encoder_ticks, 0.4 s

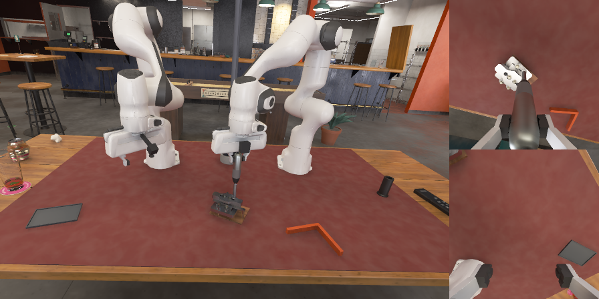R joints 38 -23 -38 157 -20 44 -28, 440 -344 221, 0 0 -100, 71 -71 0, 80. L joints 57 1 -11 136 1 43 -114, 405 0 218, 0 0 -100, -34 94 0, 31. Camera 1167 -93 597, -91 5 -41, 3 100 6
2478,1782,1620,3833,1816,2547,1734,80,2694,2058,1927,3595,2054,2539,750,31

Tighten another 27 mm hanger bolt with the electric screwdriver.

2478,1782,1620,3833,1816,2547,1734,80,2693,2050,1929,3597,2048,2544,755,0
